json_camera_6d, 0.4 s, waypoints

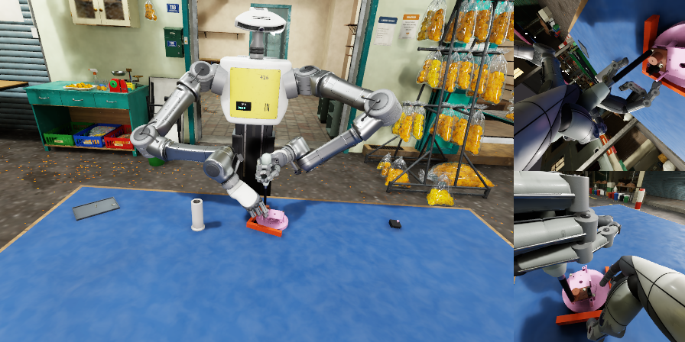R 1 142 1038, 25 60 76, 67 46 -58, 43, tips 12 11 131, 16 92 132, 6 47 80, -11 43 71. L 33 29 963, -12 49 -87, 98 -7 -18, 0, tips 19 -51 132, 17 -66 134, 7 -41 78, -10 -36 72. Base. Camera 628, 5 -90 -43
{"right": {"position": [0.001, 0.142, 1.038], "rotation": [0.697, -0.656, 0.290, 0.673, 0.460, -0.579], "gripper": 0.043, "thumb": [0.012, 0.011, 0.131], "index": [0.016, 0.092, 0.132], "middle": [0.006, 0.047, 0.080], "ring": [-0.011, 0.043, 0.071]}, "left": {"position": [0.033, 0.029, 0.963], "rotation": [0.148, 0.871, 0.468, 0.982, -0.072, -0.177], "gripper": 0.000, "thumb": [0.019, -0.051, 0.132], "index": [0.017, -0.066, 0.134], "middle": [0.007, -0.041, 0.078], "ring": [-0.010, -0.036, 0.072]}, "base": [0.000, 0.000, 0.000]}

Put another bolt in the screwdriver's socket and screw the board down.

{"right": {"position": [0.001, 0.142, 1.038], "rotation": [0.697, -0.656, 0.289, 0.673, 0.460, -0.579], "gripper": 0.043, "thumb": [0.012, 0.010, 0.130], "index": [0.016, 0.091, 0.132], "middle": [0.006, 0.047, 0.080], "ring": [-0.011, 0.043, 0.071]}, "left": {"position": [0.033, 0.034, 0.965], "rotation": [0.146, 0.870, 0.470, 0.982, -0.070, -0.176], "gripper": 0.000, "thumb": [0.018, -0.052, 0.132], "index": [0.017, -0.066, 0.134], "middle": [0.007, -0.042, 0.074], "ring": [-0.011, -0.040, 0.066]}, "base": [0.000, 0.000, 0.000]}
